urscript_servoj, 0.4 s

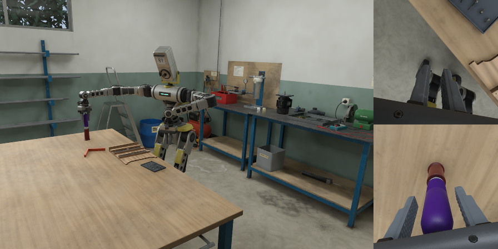R joints 80 73 -83 60 -92 87 68, 431 -583 172, 0 0 -100, -99 -16 0, 56. L joints 96 59 -112 115 -94 74 71, 389 250 132, 0 0 -100, 26 -97 0, 17. Torso joints 420. Base. Camera 1776 1284 708, -82 -52 -25, -55 84 3
servoj([1.3994, 1.2719, -1.4446, 1.0553, -1.5992, 1.5123, 1.1946]) # right
rq_move(124) # right
servoj([1.6757, 1.0267, -1.9544, 2.0064, -1.6463, 1.2834, 1.2426]) # left
rq_move(216) # left
set_torso([0.420])
set_base([0.000, 0.000, 0.0000])

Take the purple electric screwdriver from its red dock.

servoj([1.3984, 1.2741, -1.4446, 1.0577, -1.5988, 1.5113, 1.1949]) # right
rq_move(217) # right
